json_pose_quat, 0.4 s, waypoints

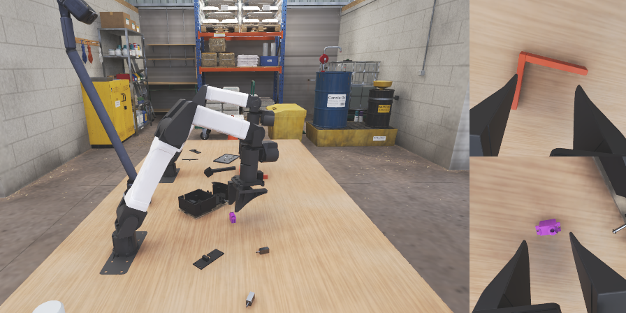R 365 -141 60, -8 -2 -100, -35 94 0, 55. L 399 292 105, -8 0 -100, -3 100 1, 75. Camera 368 -1014 498, 0 96 -30, 100 -1 -1
{"right": {"position": [0.365, -0.141, 0.060], "rotation": [0.040, 0.177, -0.983, 0.005], "gripper": 0.055}, "left": {"position": [0.399, 0.292, 0.105], "rotation": [0.039, 0.014, -0.999, -0.002], "gripper": 0.075}}

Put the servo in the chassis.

{"right": {"position": [0.368, -0.140, 0.053], "rotation": [0.035, 0.175, -0.984, 0.006]}}
